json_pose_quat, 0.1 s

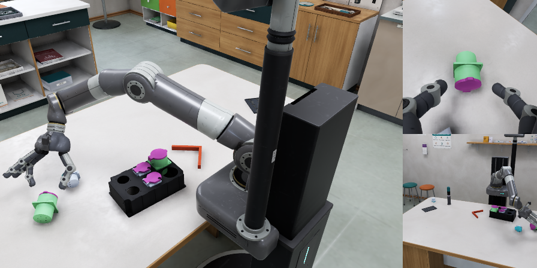R 611 429 99, -40 54 -74, 72 69 12, 79, tips 0 -52 175, 30 125 157, 0 50 178, -30 125 157. Base. Camera -377 686 915, 57 -59 -57, -71 -70 1
{"arm": {"position": [0.611, 0.429, 0.099], "rotation": [0.309, -0.348, -0.865, -0.191], "gripper": 0.079, "thumb": [0.000, -0.052, 0.175], "index": [0.030, 0.125, 0.157], "middle": [0.000, 0.050, 0.178], "ring": [-0.030, 0.125, 0.157]}, "base": [0.000, 0.000, 0.000]}

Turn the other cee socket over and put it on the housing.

{"arm": {"position": [0.611, 0.429, 0.086], "rotation": [0.308, -0.349, -0.864, -0.192], "thumb": [0.000, -0.053, 0.175], "middle": [0.000, 0.051, 0.178], "ring": [-0.030, 0.124, 0.157]}}
